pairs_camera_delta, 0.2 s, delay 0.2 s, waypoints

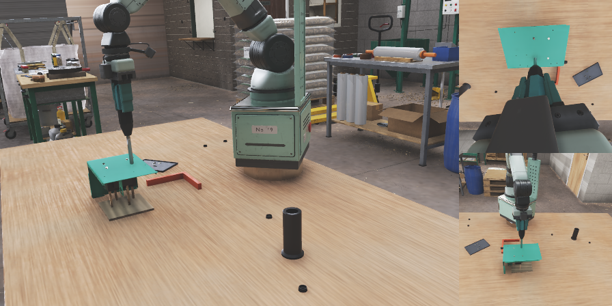R -279 -123 1148, 7 96 28, -59 -19 78, 34. Camera 479, -5 -96 -29

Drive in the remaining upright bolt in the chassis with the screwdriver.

position x=+0 y=+2 z=+1 rotation rx=+0.3 ry=-0.2 rz=+0.9 grip=-34
